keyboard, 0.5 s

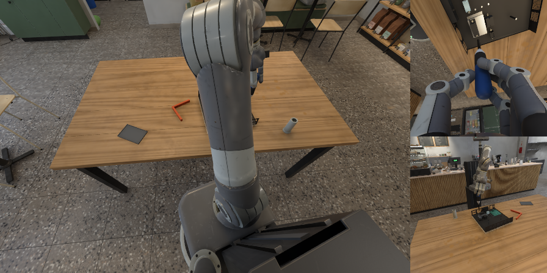R 237 492 637, 31 95 3, 15 -8 98, 25, tips 0 -18 176, 30 5 173, 0 31 180, -30 6 174. Base. Head -22 57. Camera 780, 0 84 55, 100 0 0

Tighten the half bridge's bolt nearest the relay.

> a50 f5 s11 i1 q13 l1 x15
